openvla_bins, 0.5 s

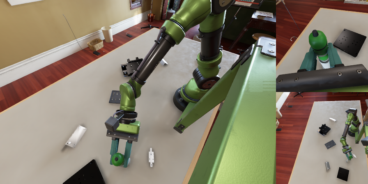R -57 213 309, -14 99 -5, -99 -14 9, 31. Camera 537, 0 -59 -81

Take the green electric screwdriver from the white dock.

128 112 106 128 128 128 0
